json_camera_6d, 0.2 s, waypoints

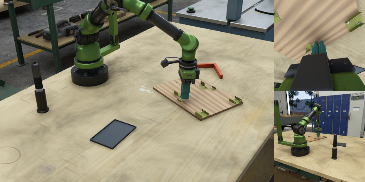R 190 16 1432, -1 88 48, 5 48 -87, 6. Camera 1503, -2 -88 -48
{"arm": {"position": [0.190, 0.016, 1.432], "rotation": [0.999, -0.013, 0.052, 0.052, 0.482, -0.875], "gripper": 0.006}}

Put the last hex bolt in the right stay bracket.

{"arm": {"position": [0.191, 0.016, 1.433], "rotation": [0.999, -0.011, 0.052, 0.051, 0.482, -0.875], "gripper": 0.000}}
